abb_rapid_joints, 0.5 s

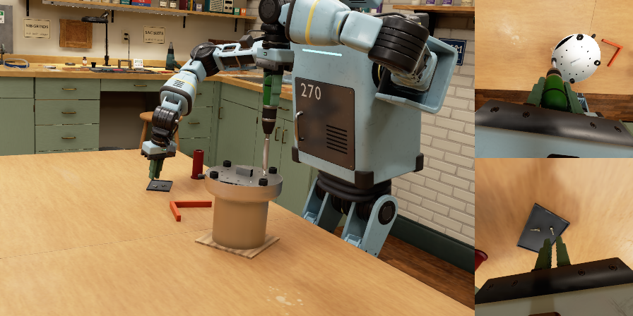R joints 88 62 -117 96 -114 60 -57, 407 -449 46, 5 -21 -98, 98 22 0, 10. L joints 114 38 -84 114 -74 99 -113, 379 148 401, -1 1 -100, -19 -98 -1, 35. Torso joints 505. Base. Camera 1149 1227 572, -52 -82 -24, -85 52 8
T_ROB_R: MoveAbsJ [88.3,62.5,-116.5,95.6,-114.0,59.6,-56.9], vmax, fine, tool0;
T_ROB_R: g_MoveTo 10.3;
T_ROB_L: MoveAbsJ [114.2,38.3,-84.2,114.1,-74.1,98.8,-113.1], vmax, fine, tool0;
T_ROB_L: g_MoveTo 34.7;
Set_torso [505.1];
Set_base [0.0,0.0,0.0];

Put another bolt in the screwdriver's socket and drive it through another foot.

T_ROB_R: MoveAbsJ [88.3,62.5,-116.5,95.7,-114.0,59.6,-56.9], vmax, fine, tool0;
T_ROB_L: MoveAbsJ [113.8,38.4,-84.3,114.3,-74.5,98.6,-113.1], vmax, fine, tool0;
T_ROB_L: g_MoveTo 24.8;
Set_base [0.0,-0.1,0.0];
